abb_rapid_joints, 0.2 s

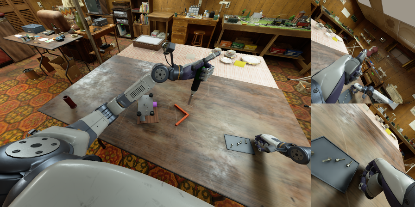R joints 46 67 -74 80 75 -25 4, 559 -446 -5, 0 0 -100, 98 21 0, 0, tips 18 39 105, 19 55 106, 6 43 64, -10 41 57, -21 41 52. L joints 44 25 -37 108 81 -38 64, 530 -60 412, -26 -96 -4, -96 26 -4, 0, tips 65 -95 79, 22 -35 63, 5 -32 65, -11 -31 64, -28 -42 73. Torso joints 702. Base. Head 22 49. Camera 122 29 650, 60 24 -76, 37 -93 0
T_ROB_R: MoveAbsJ [45.9,67.1,-74.4,80.2,74.7,-25.3,3.7], vmax, fine, tool0;
T_ROB_R: g_MoveTo 0.0;
T_ROB_R: Set_thumb [17.6,39.3,104.7];
T_ROB_R: Set_index [19.0,55.2,106.5];
T_ROB_R: Set_middle [6.1,43.3,64.2];
T_ROB_R: Set_ring [-10.0,41.3,57.4];
T_ROB_R: Set_little [-21.4,40.8,52.1];
T_ROB_L: MoveAbsJ [44.2,25.0,-36.6,108.4,80.8,-37.8,64.2], vmax, fine, tool0;
T_ROB_L: g_MoveTo 0.0;
T_ROB_L: Set_thumb [65.4,-95.2,79.4];
T_ROB_L: Set_index [22.3,-35.2,62.6];
T_ROB_L: Set_middle [4.9,-32.1,64.7];
T_ROB_L: Set_ring [-11.1,-30.9,64.3];
T_ROB_L: Set_little [-28.4,-41.7,73.3];
Set_torso [702.4];
Set_base [0.0,0.0,0.0];
Set_head [22.0,49.4];

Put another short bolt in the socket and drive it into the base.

T_ROB_R: MoveAbsJ [46.0,67.3,-74.3,80.5,74.6,-25.5,3.9], vmax, fine, tool0;
T_ROB_R: Set_thumb [18.6,43.8,102.7];
T_ROB_R: Set_index [19.4,52.0,104.9];
T_ROB_R: Set_middle [6.1,44.3,63.2];
T_ROB_R: Set_ring [-10.0,42.1,56.3];
T_ROB_R: Set_little [-21.2,41.2,51.1];
T_ROB_L: MoveAbsJ [44.4,25.1,-36.7,108.5,80.6,-38.1,64.4], vmax, fine, tool0;
T_ROB_L: Set_thumb [64.1,-96.0,79.6];
T_ROB_L: Set_index [22.0,-38.7,59.1];
T_ROB_L: Set_middle [4.9,-36.4,58.0];
T_ROB_L: Set_ring [-11.8,-34.3,59.5];
T_ROB_L: Set_little [-28.5,-41.5,71.8];
Set_head [21.9,49.4];
